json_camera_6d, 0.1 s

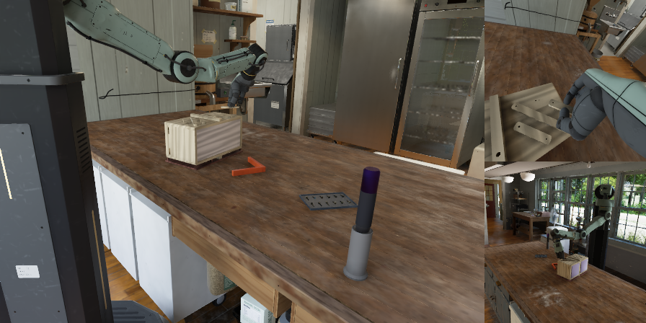R -54 -233 1404, -33 93 19, -12 -24 96, 3, tips 23 39 128, 25 69 131, 8 54 76, -13 51 67. Base. Camera 425, 2 -95 -32
{"arm": {"position": [-0.054, -0.233, 1.404], "rotation": [-0.938, -0.290, -0.192, -0.123, -0.240, 0.963], "gripper": 0.003, "thumb": [0.023, 0.039, 0.128], "index": [0.025, 0.069, 0.131], "middle": [0.008, 0.054, 0.076], "ring": [-0.013, 0.051, 0.067]}, "base": [0.000, 0.000, 0.000]}

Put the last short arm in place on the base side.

{"arm": {"position": [-0.055, -0.232, 1.404], "rotation": [-0.938, -0.290, -0.192, -0.123, -0.240, 0.963], "gripper": 0.000, "thumb": [0.024, 0.043, 0.126], "index": [0.026, 0.064, 0.129], "middle": [0.008, 0.054, 0.076], "ring": [-0.013, 0.051, 0.067]}, "base": [0.000, 0.000, 0.000]}
